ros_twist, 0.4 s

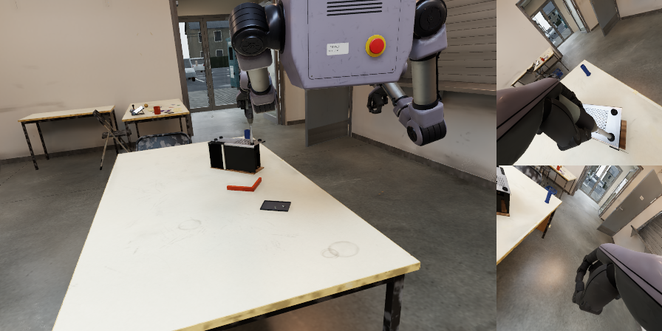R 482 -330 312, 0 0 -100, 100 0 0, 0, tips 16 41 108, 21 51 108, 5 44 69, -11 41 61, -27 38 56. L 726 196 313, 4 1 -100, -99 -11 -4, 24, tips 15 -21 124, 22 -62 125, 5 -58 125, -12 -43 56, -28 -40 51. Base. Camera -836 296 591, 94 -5 -33, -7 -99 -7

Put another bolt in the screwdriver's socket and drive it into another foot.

right_twist: {linear: {x: 0.000, y: 0.000, z: 0.000}, angular: {x: 0.00, y: 0.00, z: 0.00}}
right_gripper: {position: 0.000}
right_thumb: {thumb_x: 0.000, thumb_y: 0.000, thumb_z: 0.000}
right_index: {index_x: 0.000, index_y: 0.000, index_z: 0.000}
right_middle: {middle_x: 0.000, middle_y: 0.000, middle_z: 0.000}
right_ring: {ring_x: 0.000, ring_y: 0.000, ring_z: 0.000}
right_little: {little_x: 0.000, little_y: 0.000, little_z: 0.000}
left_twist: {linear: {x: 0.000, y: 0.000, z: 0.000}, angular: {x: 0.00, y: 0.00, z: 0.00}}
left_gripper: {position: 0.010}
left_thumb: {thumb_x: 0.000, thumb_y: 0.000, thumb_z: 0.000}
left_index: {index_x: 0.000, index_y: 0.000, index_z: 0.000}
left_middle: {middle_x: 0.000, middle_y: 0.000, middle_z: 0.000}
left_ring: {ring_x: 0.000, ring_y: 0.000, ring_z: 0.000}
left_little: {little_x: 0.000, little_y: 0.000, little_z: 0.000}
cmd_vel: {linear: {x: 0.000, y: 0.000}, angular: {z: 0.000}}
